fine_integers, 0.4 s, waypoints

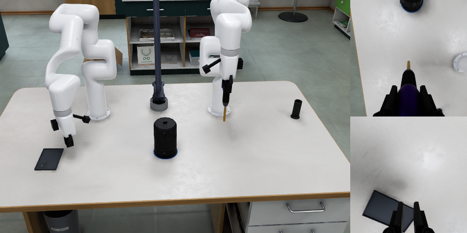R 435 -408 113, 0 0 -100, 90 44 0, 16. L 400 284 350, 0 0 -100, -100 -5 0, 35. Camera 1772 -24 1119, -83 5 -56, 6 100 0
43535,-40839,11340,-16533,-26651,11,1558,39992,28404,35026,-22759,21643,37,3466

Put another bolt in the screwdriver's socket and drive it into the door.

44588,-51505,8352,-15518,-27331,42,1558,39992,28412,35114,-22755,21637,43,0
